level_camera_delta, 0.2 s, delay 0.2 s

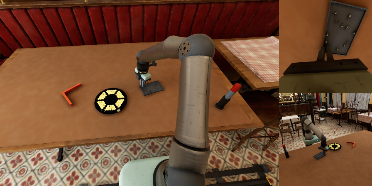R 21 632 601, 0 100 0, 58 0 -81, 6. Base. Camera 651, 0 77 64, 100 0 0

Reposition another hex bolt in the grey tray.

R500500500500500500504 B500500500
